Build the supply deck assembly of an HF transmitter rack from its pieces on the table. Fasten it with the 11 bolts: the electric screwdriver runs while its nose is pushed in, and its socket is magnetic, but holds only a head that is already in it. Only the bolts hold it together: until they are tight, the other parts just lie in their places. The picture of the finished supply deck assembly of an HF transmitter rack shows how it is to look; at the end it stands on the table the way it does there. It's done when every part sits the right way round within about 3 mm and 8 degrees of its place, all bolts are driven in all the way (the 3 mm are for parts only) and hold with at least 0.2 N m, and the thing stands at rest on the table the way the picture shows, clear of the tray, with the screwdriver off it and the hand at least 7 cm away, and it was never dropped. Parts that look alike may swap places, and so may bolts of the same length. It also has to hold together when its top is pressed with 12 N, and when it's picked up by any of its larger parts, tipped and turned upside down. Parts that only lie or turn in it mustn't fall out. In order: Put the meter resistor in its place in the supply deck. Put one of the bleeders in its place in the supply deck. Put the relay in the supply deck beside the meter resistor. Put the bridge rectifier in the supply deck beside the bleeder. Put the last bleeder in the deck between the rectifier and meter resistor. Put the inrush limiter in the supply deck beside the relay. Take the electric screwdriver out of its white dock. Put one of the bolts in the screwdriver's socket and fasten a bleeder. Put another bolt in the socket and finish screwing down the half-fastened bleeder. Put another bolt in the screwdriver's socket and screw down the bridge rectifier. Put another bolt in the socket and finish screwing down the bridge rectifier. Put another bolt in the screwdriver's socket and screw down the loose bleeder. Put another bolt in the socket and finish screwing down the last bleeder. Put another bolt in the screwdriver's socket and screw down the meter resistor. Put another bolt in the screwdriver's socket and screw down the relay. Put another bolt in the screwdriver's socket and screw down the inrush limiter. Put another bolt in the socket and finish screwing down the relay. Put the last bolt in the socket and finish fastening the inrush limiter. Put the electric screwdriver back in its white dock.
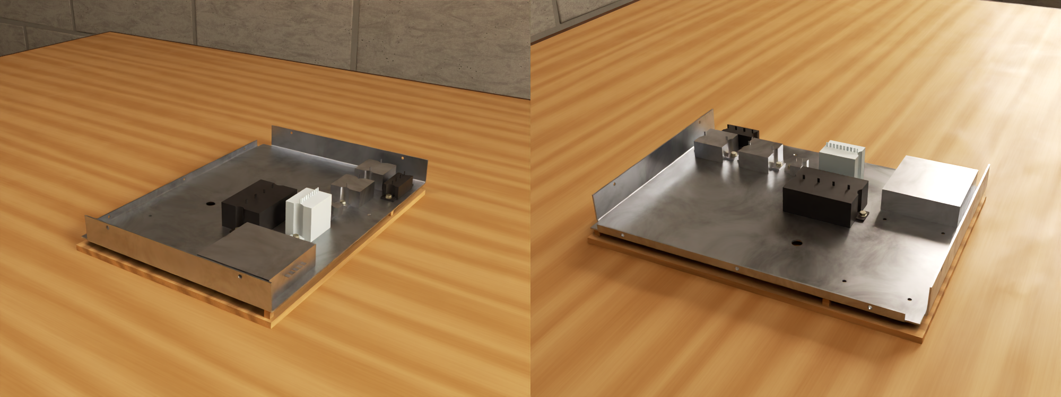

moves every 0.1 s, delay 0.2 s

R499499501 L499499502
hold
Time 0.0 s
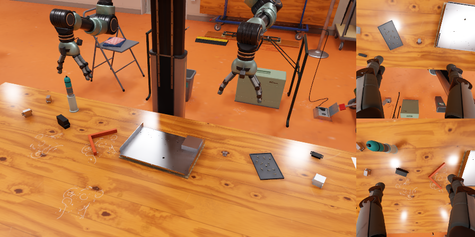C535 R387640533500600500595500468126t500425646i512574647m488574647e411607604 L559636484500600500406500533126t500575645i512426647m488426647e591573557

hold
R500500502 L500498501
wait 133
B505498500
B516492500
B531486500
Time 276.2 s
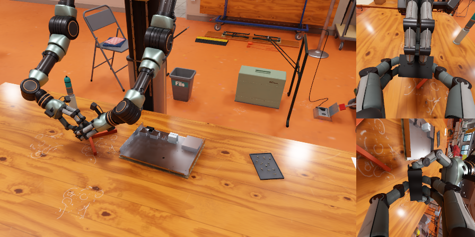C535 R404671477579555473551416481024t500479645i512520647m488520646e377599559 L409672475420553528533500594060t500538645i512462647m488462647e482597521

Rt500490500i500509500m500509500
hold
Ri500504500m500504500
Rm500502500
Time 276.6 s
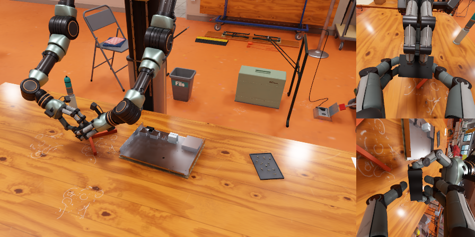C535 R404671477579555473551416481038t500472646i512527647m488527646e377598559 L409672475420553528533500594060t500538645i512462647m488462647e482597521

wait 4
R499498501
R498497502
R495495503
R492494505
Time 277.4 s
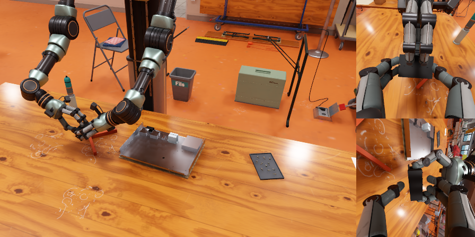C535 R404671477579555473551416481046t500468645i512531647m488531646e377598559 L409672475420553528533500594060t500538645i512462647m488462647e482597521

R489491506
R487488506
R486489506
R488490506
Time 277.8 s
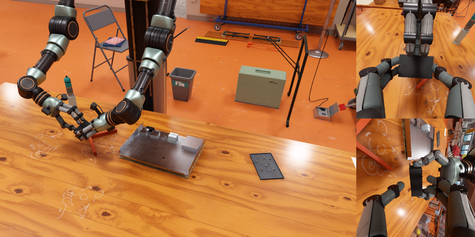C535 R400668479579555473551416481046t500468645i512531647m488531646e376600563 L409672475420553528533500594060t500538645i512462647m488462647e482597521

R493493504
hold
hold
R500499501
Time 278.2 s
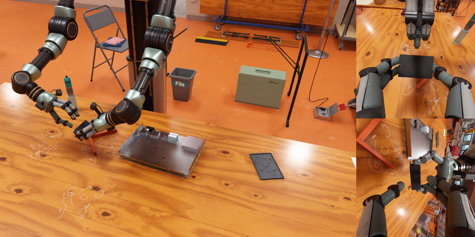C535 R395665480579555473551416481046t500468645i512531647m488531646e374601565 L409672475420553528533500594060t500538645i512462647m488462647e482597521

hold
hold
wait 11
R498498503500500502500 L505499501498502499500
R493495507500501506500 L515501502493507498500
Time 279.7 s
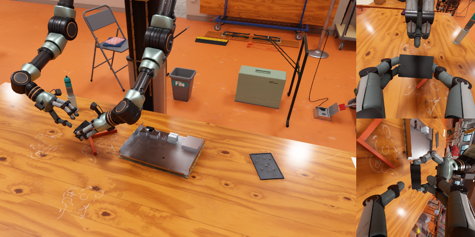C535 R395665480579555473551416481046t500468645i512531647m488531646e374601565 L409672475420553528533500594060t500538645i512462647m488462647e482597521

R486493512501503510500 L527502504488513497500
R480490518501505514500 L539503506483519495500
R476488522501505518500 L546504507481524494500
R472487524501505520500 L550505507481526493500
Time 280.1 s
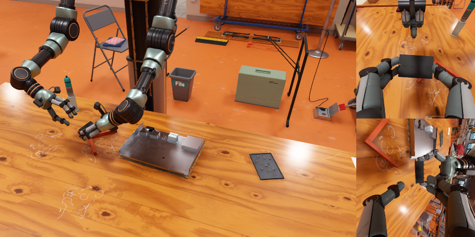C535 R390663483572563471559422478046t500468645i512531647m488531646e375605575 L417673475426560531546510588060t500538645i512462647m488462647e486600524

R470486524501506521500 L550506506482528493500
R469486524500506521500 L551507506483529492500
R470486524499505521500 L550506506485529492500
R469486525498505521500 L552507507486530491500
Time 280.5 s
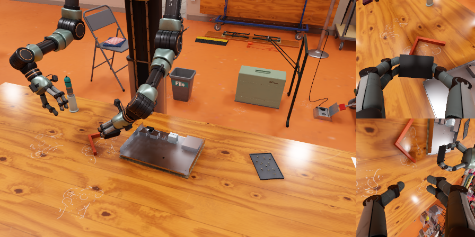C535 R379659492551580468576441472046t500468645i512531647m488531646e376607586 L436676478444574537573524563060t500538645i512462647m488462647e492602527

R470487526497504521500 L552507508488530491500
R470487526495503521500 L553507508491530490500
R470488525494503520500 L551506508493529490500
R469488525493503519500 L552506507494529489500
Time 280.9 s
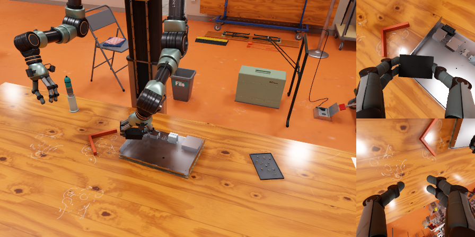C535 R364653504518591462589468467046t500468645i512531647m488531646e377608604 L462680481474588539596522516060t500538645i512462647m488462647e499604531

R471489523493501517500 L548509507496527490500
R474490522493500515500 L545515507498526490500
R479492518494500512500 L534520505499519492500
R484494514495500509500 L518525503500510495500
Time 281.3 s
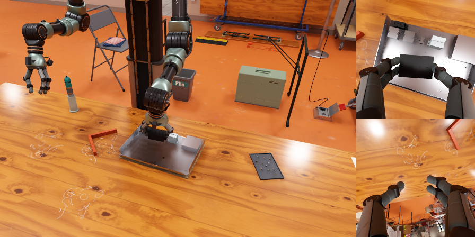C535 R350648513493588453594490467046t500468645i512531647m488531646e372604620 L484684483503593537596507474060t500538645i512462647m488462647e503605535

R490496509496500506500 L505523501
R493498506497500504500 L500516500
R496498504498500503500 L500509500
hold
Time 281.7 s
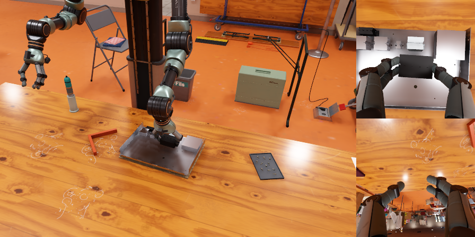C535 R344646518483583447595499468046t500468645i512531647m488531646e367600628 L491694484514592536592501461060t500538645i512462647m488462647e501604532

L500500501
hold
hold
hold
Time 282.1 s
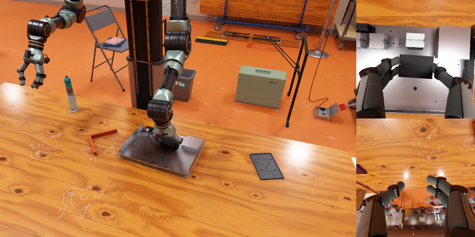C535 R343646519481582446595500468046t500468645i512531647m488531646e367599629 L491696484514592536592501461060t500538645i512462647m488462647e500604531

R500499501
hold
hold
hold
hold
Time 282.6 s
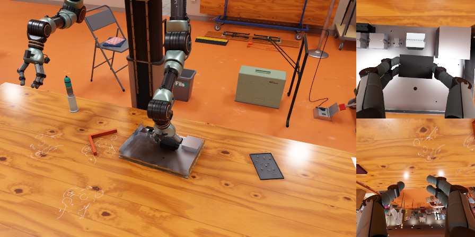C535 R343646519481582446595500468046t500468645i512531647m488531646e367599629 L491696484514592536592501462060t500538645i512462647m488462647e500604531

L500499501
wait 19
L501501501499499501500
L502503500499498501500
L502504500499498501500
L501504500
hold
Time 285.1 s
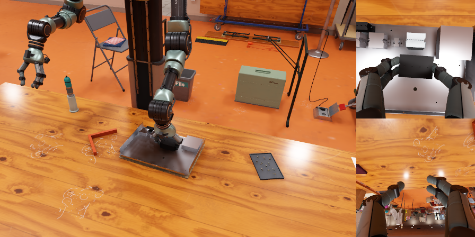C535 R343645519481582446595500468046t500468645i512531647m488531646e367599629 L491697484512593535593502463060t500538645i512462647m488462647e501604531

hold
hold
hold
hold
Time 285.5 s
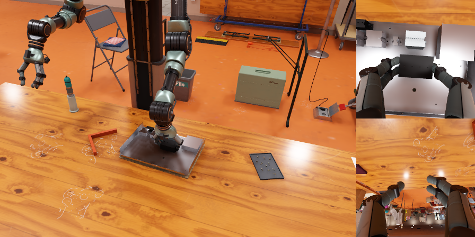C535 R343645519481582446595500468046t500468645i512531647m488531646e367599629 L491698484512593535593502464060t500538645i512462647m488462647e501604531

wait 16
Lm500515497
hold
hold
hold
hold
Lm500514498
hold
L501500500
L501501500
L501501501
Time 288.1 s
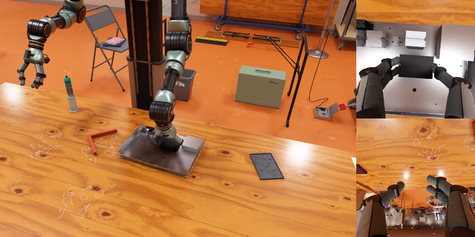C535 R343645519481582446595500468046t500468645i512531647m488531646e367599629 L491698484512593535593502464059t500538645i512462647m488462646e501604531

L501501501
L501502501
hold
L500501501
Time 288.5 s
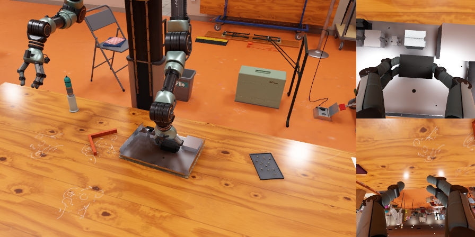C535 R343646519481582446595500468046t500468645i512531647m488531646e367599629 L492699484511593535593502464059t500538645i512462647m488462646e501604530

hold
hold
hold
hold
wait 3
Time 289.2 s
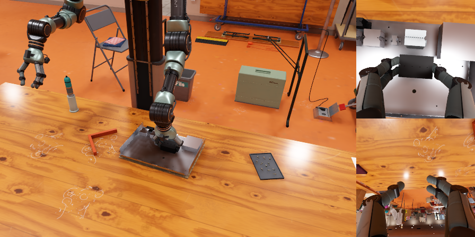C535 R343646519481582446595500468046t500468645i512531647m488531646e367599629 L491699484512593535593502464061t500539646i512461647m488461647e500604530

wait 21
Li500513499
Lt500489499i500508500m500509499
Lt500498500i500501500m500502500
Lt500501500i500499500m500499500
Lt500502500i500498500m500498500
L501500501t500503500i500497500m500497500
Lt500504500i500496500m500496500
hold
Lm500498500
hold
Lt500501500
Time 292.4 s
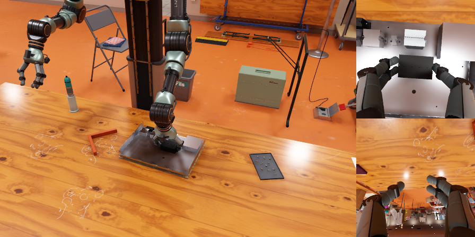C535 R343645519481582446595500468046t500468645i512531647m488531646e367599629 L492699484512593535593502464071t500544646i512457647m488457647e500604530

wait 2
L500498500
L500496501
L500493501
L501490501
L501486501
L500482501
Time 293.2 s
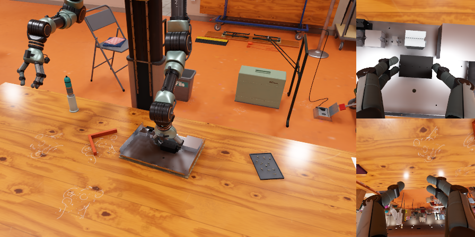C535 R343646519481582446595500468046t500468645i512531647m488531646e367599629 L491698484512593535593502464071t500544646i512457647m488457647e501604531

L500479501
L501477501
L501479500
L501488500
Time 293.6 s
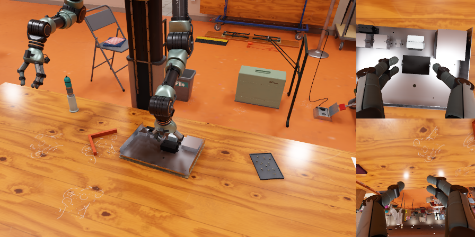C535 R343645519481582446595500468046t500468645i512531647m488531646e367599629 L491691484512593535593502464071t500545646i512457647m488457647e503605535

hold
hold
L500500501
hold
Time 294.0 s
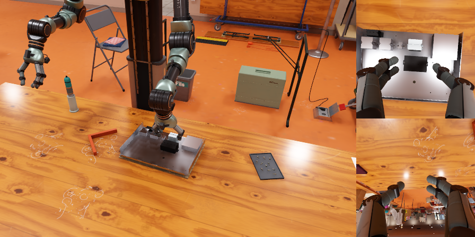C535 R343645519481582446595500468046t500468645i512531647m488531646e367599629 L492686484512593535593502464071t500545646i512457647m488457647e505605536

hold
hold
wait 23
R502499506502500499500t500492500i500509500m500509500 L500495499497499500500
R506499514505500498500t500488500i500512500m500512500 L499487498491498500500
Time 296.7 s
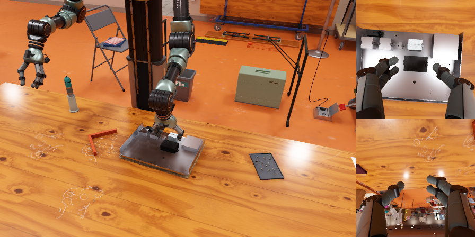C535 R343646519481582446595500468046t500468645i512531647m488531646e367599629 L492686484512593535593502464071t500545646i512457647m488457647e505605536

R512499525508501497500 L497478496485498501500
R516500535512501496500 L496470494479498502500
R519499541515500494500 L495464492474498503500
R520499543516500494500 L494461492472498505500
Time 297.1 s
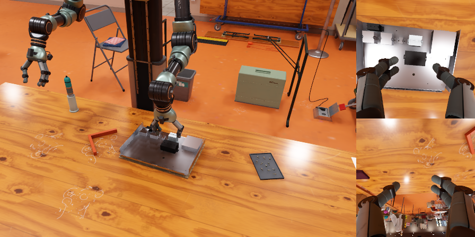C535 R348646529485589456594500467068t500457645i512542647m488542646e367597633 L490678481510598515594496466071t500545646i512457647m488457647e509607547

R521500543517500494500 L494460490472499507500
R521500543518500494500 L494459488472500509500
R520500541517500494500 L495461488473502511500
R519500540516499495500 L496463489476503512500
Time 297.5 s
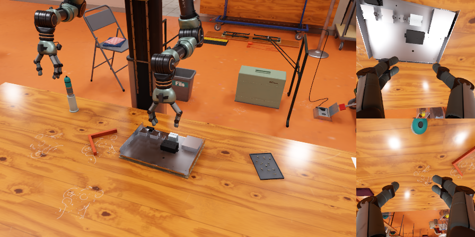C535 R355646545492597475594499467069t500456645i512542647m488542646e366595638 L488663476502598480595492470071t500545646i512457647m488457647e515607560

R516500533513499496500 L497470492481503511500
R512500525510499497500 L497478494486503509500
R507500515507500498500 L498486496491502506500
R502500506
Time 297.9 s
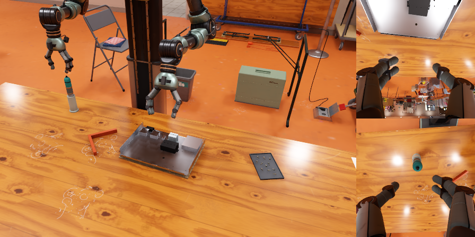C535 R363646562499600497595500468069t500456645i512542647m488542646e369592642 L485647471484584449595498468071t500545646i512457647m488457647e532601571

R500500501
hold
hold
R500500501
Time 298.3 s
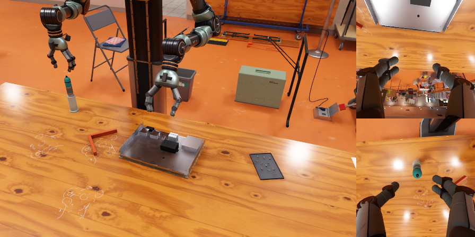C535 R364646563500600500595500467069t500456645i512542647m488542646e370593642 L485646470482582446595499467071t500545646i512457647m488457647e534599572

hold
hold
hold
hold
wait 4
